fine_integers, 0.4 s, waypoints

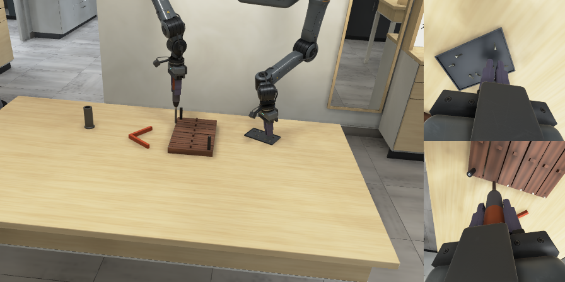R 412 -270 202, 0 0 -100, 70 72 0, 34. L 296 154 41, -15 14 -98, 69 73 0, 8. Base. Camera 1960 490 893, -82 -30 -48, -38 93 6
41213,-26993,20215,-11773,-29094,-28,3393,29614,15449,4125,-10871,-27385,-1070,764,0,0,0

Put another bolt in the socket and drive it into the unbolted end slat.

41356,-26988,20164,-11777,-29098,-35,0,29663,15420,4139,-10874,-27390,-1071,864,0,-1,0
